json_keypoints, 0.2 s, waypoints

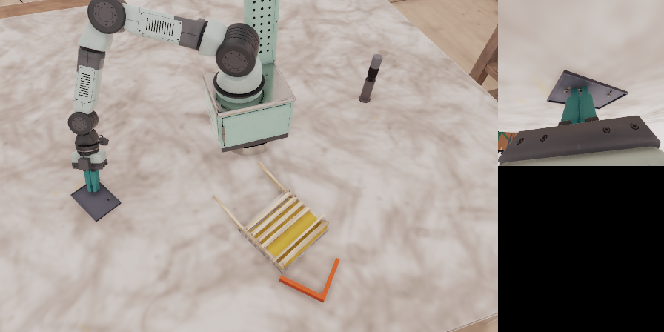R 83 -559 21, 47 -17 -87, 33 94 0, 6. Camera 901 -280 1010, -59 19 -78, 30 95 0
{"arm": {"points": [25.9, -539.5, 124.5, 78.3, -571.7, 20.6, 86.9, -546.9, 20.6]}}

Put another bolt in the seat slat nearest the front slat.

{"arm": {"points": [25.9, -539.4, 124.6, 78.7, -570.4, 20.7, 86.4, -548.2, 20.7]}}
